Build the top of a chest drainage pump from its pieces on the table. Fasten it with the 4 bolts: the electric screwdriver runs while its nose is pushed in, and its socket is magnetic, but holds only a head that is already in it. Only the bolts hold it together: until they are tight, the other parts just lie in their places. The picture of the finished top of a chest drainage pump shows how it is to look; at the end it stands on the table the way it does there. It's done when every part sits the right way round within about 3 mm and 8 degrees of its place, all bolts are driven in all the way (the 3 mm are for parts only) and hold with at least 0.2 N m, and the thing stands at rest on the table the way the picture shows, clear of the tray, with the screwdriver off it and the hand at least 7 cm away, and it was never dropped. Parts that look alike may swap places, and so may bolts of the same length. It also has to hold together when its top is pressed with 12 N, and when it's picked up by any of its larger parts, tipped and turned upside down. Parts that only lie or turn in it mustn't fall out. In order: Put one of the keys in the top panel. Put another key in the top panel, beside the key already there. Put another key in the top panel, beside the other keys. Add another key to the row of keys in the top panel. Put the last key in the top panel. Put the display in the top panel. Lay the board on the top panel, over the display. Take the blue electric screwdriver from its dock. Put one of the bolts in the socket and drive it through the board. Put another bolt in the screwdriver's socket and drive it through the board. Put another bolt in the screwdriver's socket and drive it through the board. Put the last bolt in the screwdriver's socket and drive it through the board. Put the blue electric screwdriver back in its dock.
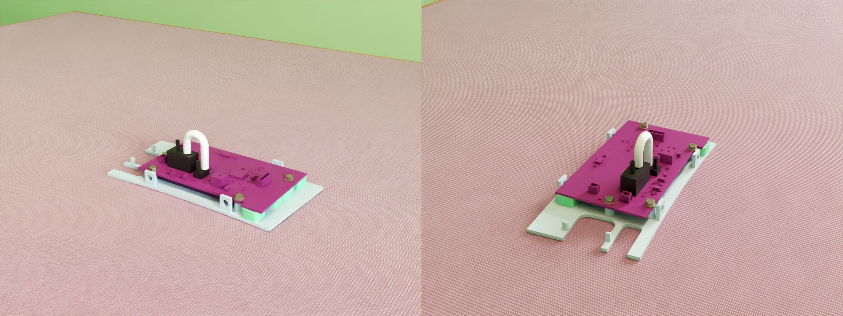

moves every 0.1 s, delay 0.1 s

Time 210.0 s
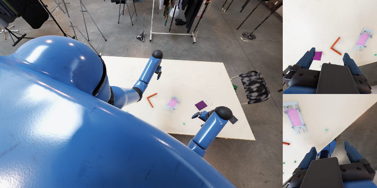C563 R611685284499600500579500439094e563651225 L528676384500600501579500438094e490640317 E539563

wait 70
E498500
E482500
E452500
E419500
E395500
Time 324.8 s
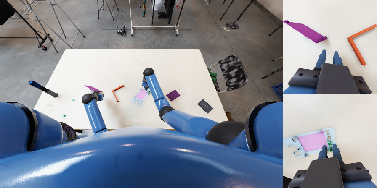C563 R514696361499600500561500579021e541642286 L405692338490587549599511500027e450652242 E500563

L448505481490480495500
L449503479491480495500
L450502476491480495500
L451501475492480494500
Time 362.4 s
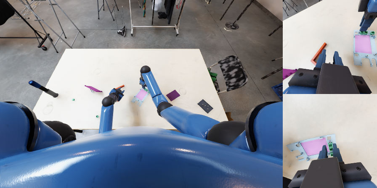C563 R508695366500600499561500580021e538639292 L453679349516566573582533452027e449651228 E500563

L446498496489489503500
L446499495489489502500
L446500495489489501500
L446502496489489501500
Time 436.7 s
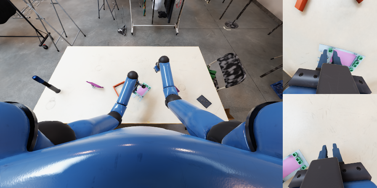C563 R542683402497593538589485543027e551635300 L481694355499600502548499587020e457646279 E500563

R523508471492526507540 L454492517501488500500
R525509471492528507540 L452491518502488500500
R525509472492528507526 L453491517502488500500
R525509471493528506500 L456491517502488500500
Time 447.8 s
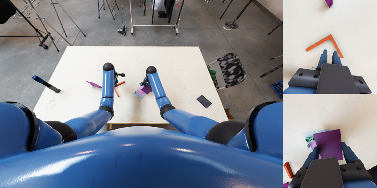C563 R511696363496600496578500437075e540640290 L443688369498600507515493599020e446643286 E500563

R469508501500496501500
R482507500500497501500
R492505500
hold
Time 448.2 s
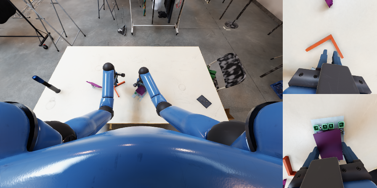C563 R502699363496600495581501441075e536638292 L443688369498600507515493599020e446643286 E500563

hold
hold
R500500500
hold
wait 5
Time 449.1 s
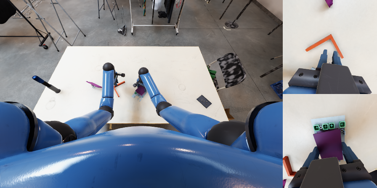C563 R502699363496600496580501441075e536638292 L443687369498600507515493599020e446643286 E500563

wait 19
R500501499
R500505499499500499500
R501509499
R501509500499500499500
R501507500499500499500
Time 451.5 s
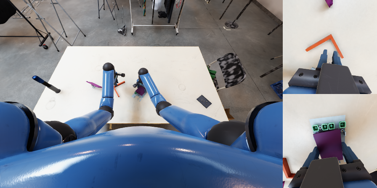C563 R502703363497600494580499441075e536637293 L443687369498600507515493599020e446643286 E500563

R500505501500500499500
R500504501
R500502501
R500502502501500499500
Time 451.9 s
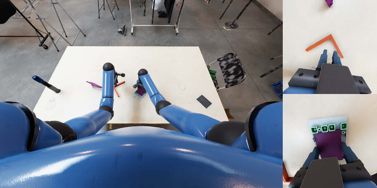C563 R502704363498600494580498441075e535637294 L443687369498600508515493599020e446643286 E500563

R500503503501500499500
R500503503502500499500
R501503502503500499500
R501503500503500500500
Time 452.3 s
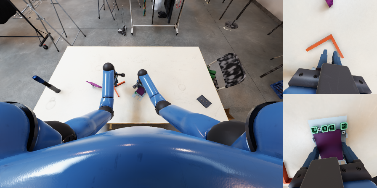C563 R502705364499600498580499441075e535638293 L443687369498600508515493599020e446643287 E500563

R501503499503500499500
R501503499
hold
R500503498
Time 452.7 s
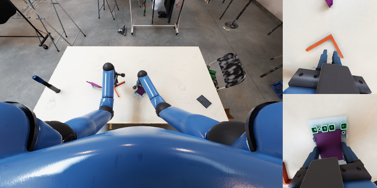C563 R502705364500600501580501441075e536638291 L443687369498600508515493599020e446643287 E500563

hold
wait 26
R501503498500500500514
R501503498500500499509
hold
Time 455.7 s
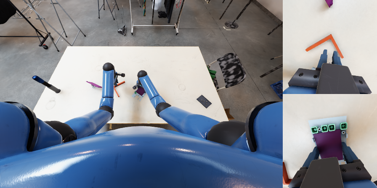C563 R502705364499600501580501440075e536639291 L443687369498600507515493599020e446643286 E500563

hold
hold
hold
hold
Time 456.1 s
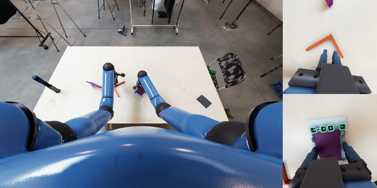C563 R502705364500600501580501440084e535639291 L442687369498600508515493599020e446643287 E500563

R499497499
R499489499
R500482500
R500480500
